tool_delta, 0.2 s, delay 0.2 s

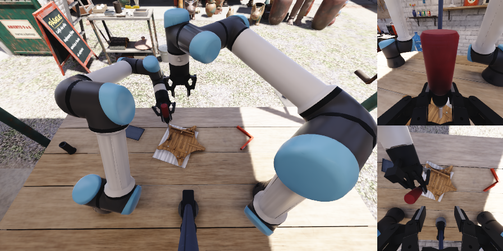R -35 442 500, 1 100 -2, 100 0 6, 56. L -118 605 491, 24 30 -92, -97 1 -25, 29. Camera 855, 0 81 59, 100 0 0

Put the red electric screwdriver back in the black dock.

R500500500500500500500 L498601486495499501471
